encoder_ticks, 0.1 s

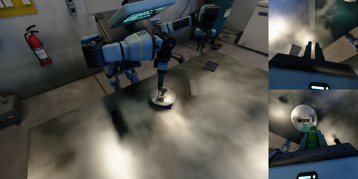R joints 143 14 -94 93 111 -90 33, 472 -9 225, 0 0 -100, 72 -69 0, 29. L joints 153 73 -95 116 -70 108 -10, 409 371 267, 0 0 -100, -83 -56 0, 13. Torso joints 334. Base. Camera 893 -411 674, -65 35 -68, 52 85 -5
3677,2208,976,3111,3309,1024,2419,29,3791,2873,967,3365,1249,3276,1932,13,334,0,0,2048

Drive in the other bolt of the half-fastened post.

3698,2191,973,3074,3327,1015,2398,0,3797,2871,971,3362,1254,3282,1933,13,330,0,0,2048
